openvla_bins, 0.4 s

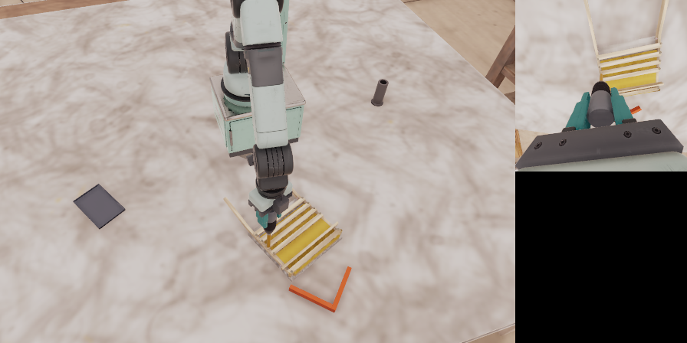R 30 113 947, 0 62 79, 77 -50 40, 36. Camera 1010, 0 -62 -78

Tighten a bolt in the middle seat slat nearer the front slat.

127 131 131 128 128 128 1
